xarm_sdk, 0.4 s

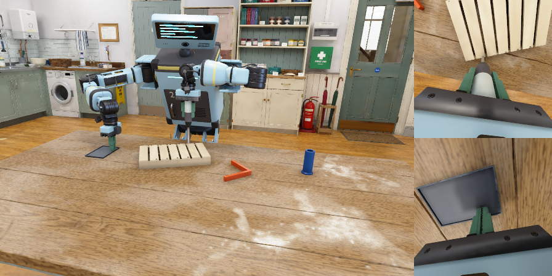R 480 -265 15, 0 -1 -100, -100 2 0, 2. L 379 97 188, -1 0 -100, 1 -100 0, 35. Base. Camera 1623 489 491, -93 -22 -31, -24 97 2
right.set_servo_cartesian([480.1, -265.1, 15.1, 179.9, -0.3, -90.9])
right.set_gripper_position(14)
left.set_servo_cartesian([379.1, 97.3, 187.9, 179.8, 0.4, 0.7])
left.set_gripper_position(273)
base.move(0.0, 0.0, 0.0)

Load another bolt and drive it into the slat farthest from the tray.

right.set_servo_cartesian([480.0, -264.8, 14.0, 179.7, -0.2, -90.8])
right.set_gripper_position(0)
left.set_servo_cartesian([379.2, 97.4, 185.6, 180.0, 0.5, 0.6])
left.set_gripper_position(196)
base.move(0.1, 0.1, 0.0)
